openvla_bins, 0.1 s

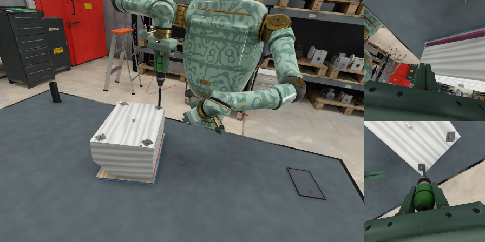R -85 -213 822, -10 85 51, -80 -37 47, 34. L 19 -6 801, -48 23 84, -77 35 -54, 2. Base. Camera 574, 10 -86 -51

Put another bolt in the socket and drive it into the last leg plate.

128 128 128 128 128 128 58 121 126 130 126 126 134 1 128 128 128
